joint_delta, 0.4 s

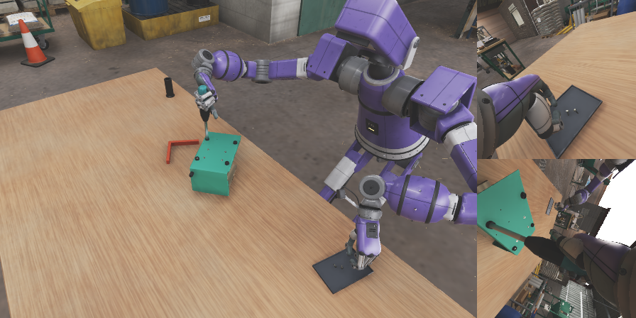R joints 59 66 -3 86 123 -71 -136, 568 -365 275, 89 28 -35, -32 94 -7, 0, tips 64 96 78, 21 32 78, 5 29 72, -11 24 53. L joints 90 63 -85 131 27 -95 129, 454 259 39, 18 -11 -98, -57 -82 -2, 3, tips 18 -34 106, 18 -60 108, 7 -44 75, -10 -41 66. Torso joints 361. Base. Camera 1009 461 845, -46 -61 -65, -79 61 0

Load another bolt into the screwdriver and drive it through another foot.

R499499500500500500497500t500499501i501500492m501501494r500503497 L465404531457550327741501t500499500i500501500m500500500r500500500
